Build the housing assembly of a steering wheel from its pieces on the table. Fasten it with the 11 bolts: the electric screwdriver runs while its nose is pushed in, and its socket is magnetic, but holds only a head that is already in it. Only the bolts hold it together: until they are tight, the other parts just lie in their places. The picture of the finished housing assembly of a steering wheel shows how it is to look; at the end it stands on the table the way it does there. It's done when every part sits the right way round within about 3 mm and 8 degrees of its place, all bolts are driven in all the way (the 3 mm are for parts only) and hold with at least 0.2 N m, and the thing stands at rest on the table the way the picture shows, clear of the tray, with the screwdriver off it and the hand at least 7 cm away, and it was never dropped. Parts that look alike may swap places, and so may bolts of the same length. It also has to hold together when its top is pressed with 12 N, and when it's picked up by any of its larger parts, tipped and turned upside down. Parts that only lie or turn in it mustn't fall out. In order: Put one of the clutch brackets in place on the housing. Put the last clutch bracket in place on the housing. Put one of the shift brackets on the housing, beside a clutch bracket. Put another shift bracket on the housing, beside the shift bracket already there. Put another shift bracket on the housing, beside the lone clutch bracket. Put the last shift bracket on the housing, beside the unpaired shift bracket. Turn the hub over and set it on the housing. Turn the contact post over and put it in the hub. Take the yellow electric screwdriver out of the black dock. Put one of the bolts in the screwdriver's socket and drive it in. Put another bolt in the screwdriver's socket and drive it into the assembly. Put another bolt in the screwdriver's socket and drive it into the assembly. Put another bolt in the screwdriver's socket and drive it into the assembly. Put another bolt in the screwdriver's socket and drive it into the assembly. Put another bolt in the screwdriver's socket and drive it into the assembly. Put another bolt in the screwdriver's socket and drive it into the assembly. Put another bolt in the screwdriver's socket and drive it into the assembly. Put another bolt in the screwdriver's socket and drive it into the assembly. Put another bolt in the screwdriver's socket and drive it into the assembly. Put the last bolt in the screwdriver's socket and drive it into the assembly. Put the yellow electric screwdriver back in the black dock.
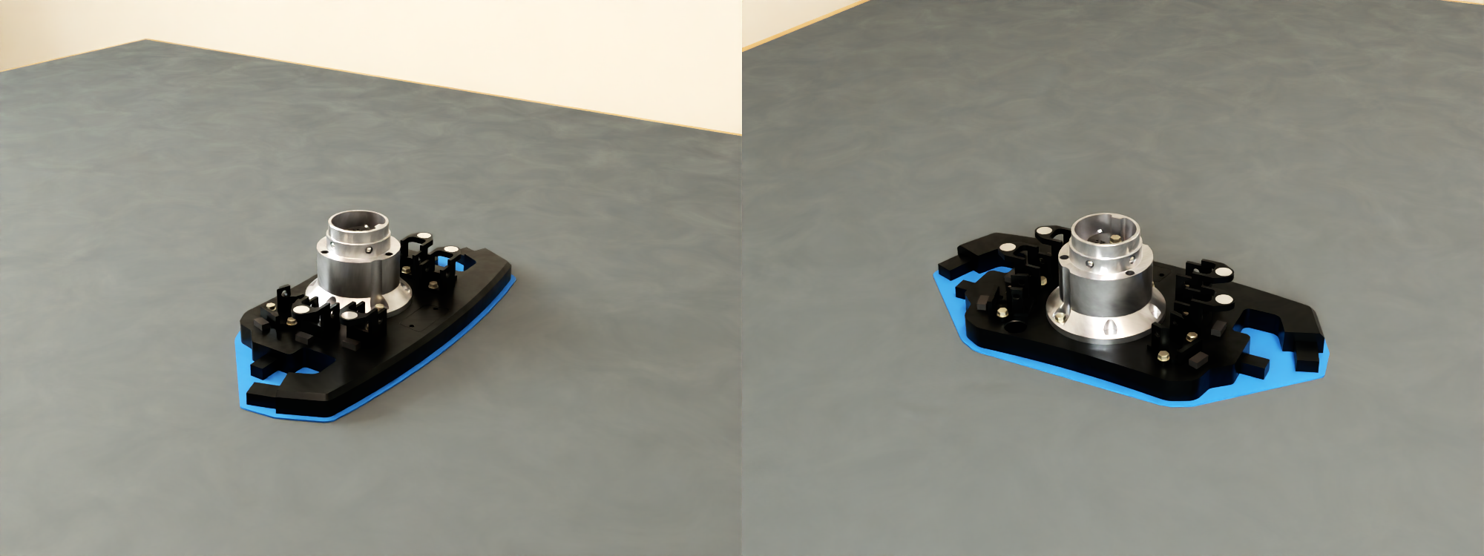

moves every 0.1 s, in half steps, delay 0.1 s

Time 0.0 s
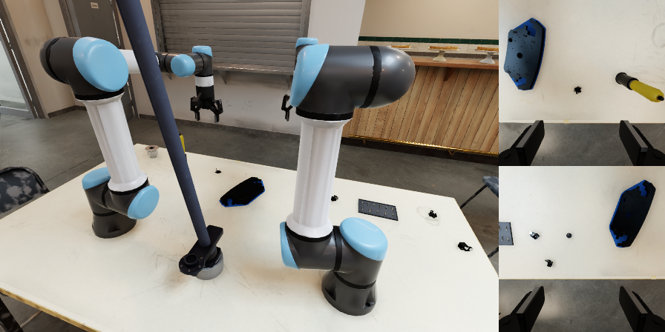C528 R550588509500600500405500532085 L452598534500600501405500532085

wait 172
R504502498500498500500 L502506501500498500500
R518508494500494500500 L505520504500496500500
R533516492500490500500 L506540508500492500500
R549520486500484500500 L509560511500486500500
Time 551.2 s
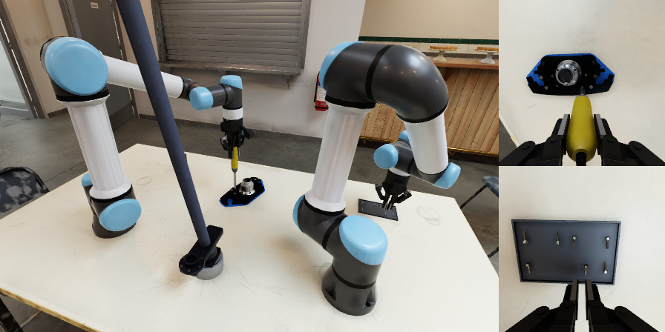C528 R637659461499600500594501466008 L484619494501600501437502422029

R500522500
R500512500
hold
R498500499
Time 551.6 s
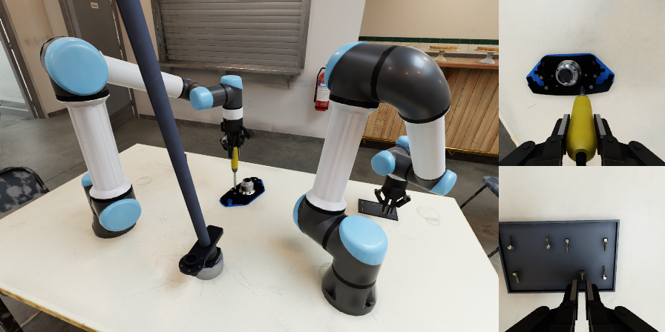C528 R637662460500600500594500465008 L484619494501600501437502422029

hold
hold
hold
hold
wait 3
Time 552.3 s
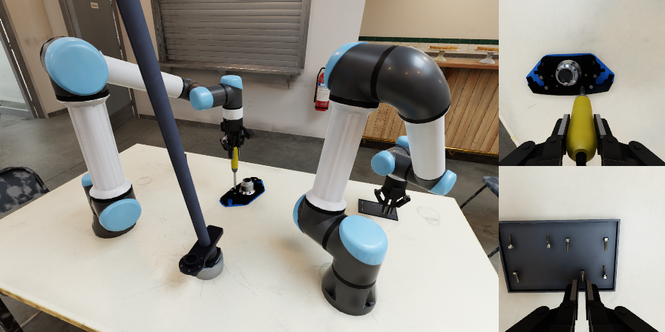C528 R637662460500600500594500465008 L484619494501600501437502422029

hold
hold
hold
hold
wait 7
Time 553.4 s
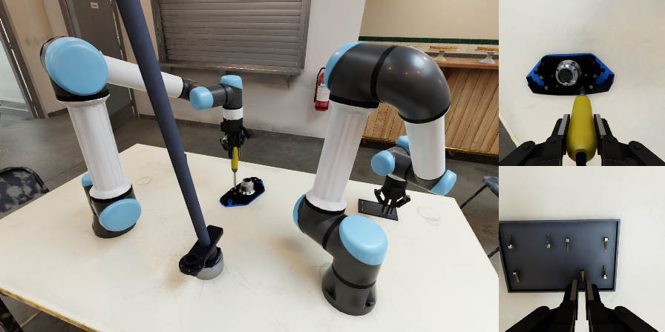C528 R637662460500600500594500465008 L484619494501600501437502422029

hold
hold
hold
hold
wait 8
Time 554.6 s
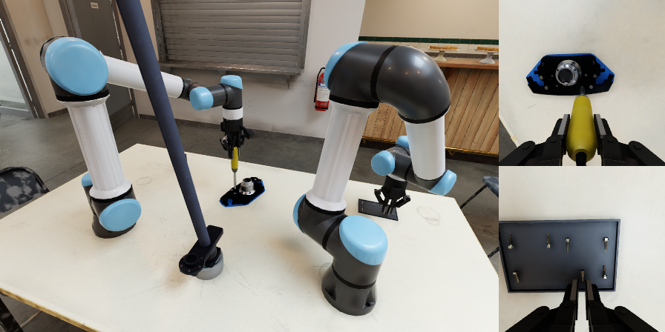C528 R637662460500600500594500465008 L484619494501600501437502422029

L500504500
L501508498
L501508498
L500504500
hold
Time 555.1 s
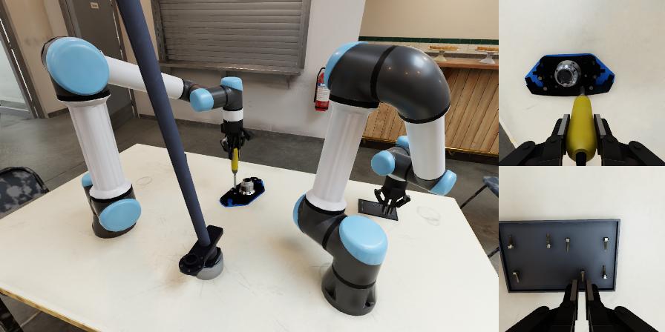C528 R637662460500600500594500465008 L485621494501600501437502422029

hold
hold
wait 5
L503500500
hold
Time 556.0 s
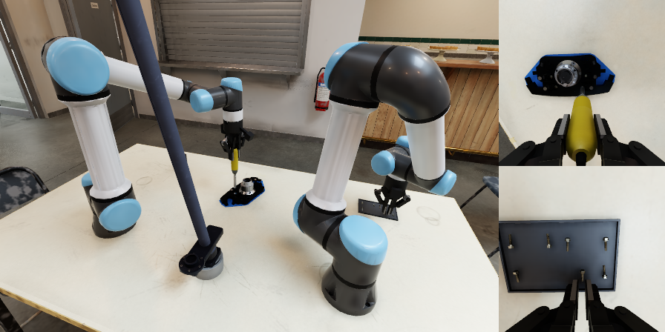C528 R637662460500600500594500465008 L485621494501600501437502422029

hold
hold
hold
hold
hold
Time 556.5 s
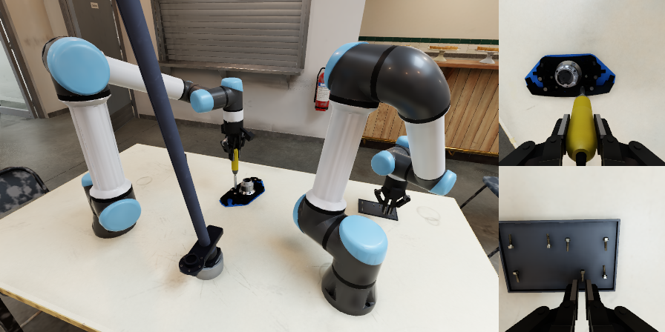C528 R637662460500600500594500465008 L485621494501600501437502422029

hold
hold
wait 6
L497498500
hold
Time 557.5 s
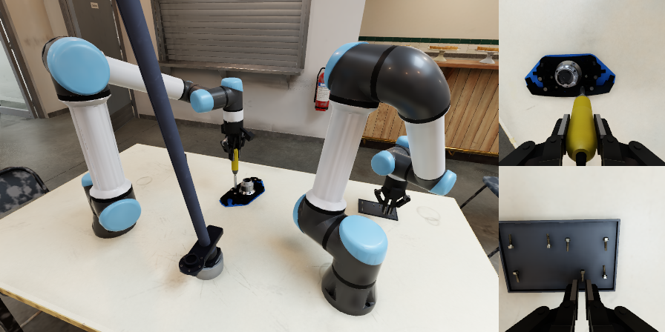C528 R637662460500600500594500465008 L485621494501600501437502422029

L500498500
hold
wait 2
L500500500
L500502500
